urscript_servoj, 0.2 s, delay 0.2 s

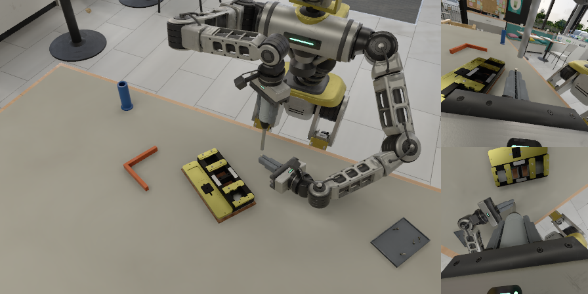R joints 104 15 -81 98 -75 100 -65, 378 0 1051, 0 0 -100, -50 -87 0, 38. L joints 40 33 -59 82 -44 70 -95, 383 9 867, -34 -93 -13, -94 34 0, 2. Torso joints 379. Base. Camera 1163 249 1799, -61 -30 -74, -45 89 0
servoj([1.8066, 0.2641, -1.4192, 1.7072, -1.3116, 1.7461, -1.1355]) # right
rq_move(168) # right
servoj([0.7021, 0.5808, -1.0354, 1.4232, -0.7745, 1.2191, -1.6574]) # left
rq_move(251) # left
set_torso([0.379])
set_base([0.000, 0.000, 0.0000])

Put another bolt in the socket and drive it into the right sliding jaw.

servoj([1.7797, 0.2672, -1.4385, 1.7280, -1.3391, 1.7208, -1.1268]) # right
rq_move(191) # right
servoj([0.7017, 0.5813, -1.0353, 1.4241, -0.7746, 1.2188, -1.6575]) # left
rq_move(254) # left
set_base([0.000, 0.000, 0.0002])
